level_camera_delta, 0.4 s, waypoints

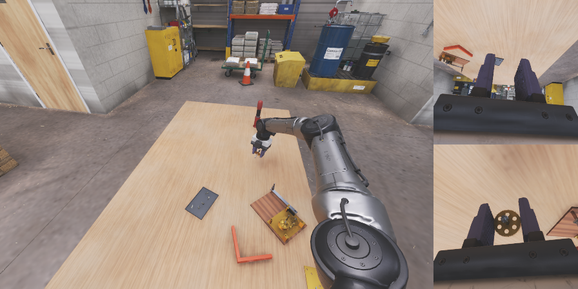R 233 643 697, -6 100 -7, 78 0 -63, 36. L -329 464 -113, 19 88 43, -91 0 41, 30. Base. Head -66 40. Camera 746, 0 64 77, 100 0 0

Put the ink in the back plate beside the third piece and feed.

R446479427488496508492 L532503570547500479500
